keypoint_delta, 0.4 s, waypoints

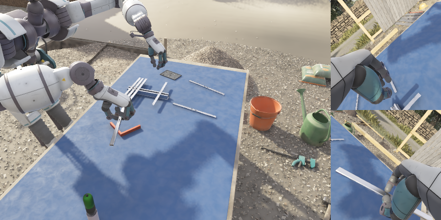R -173 644 803, -1 100 0, 100 1 -5, 2, tips 24 41 133, 27 71 135, 9 56 79. L -40 683 1389, 0 100 0, -84 0 55, 12, tips 21 -42 153, 33 -75 155, 9 -74 154. Base. Camera 968, 1 59 81, 100 -2 0

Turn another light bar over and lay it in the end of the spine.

R500499501504501500495500501t501506498i500496498m500500500 L500500501503500498496500503t500500500i500500500m500500500 B493519500
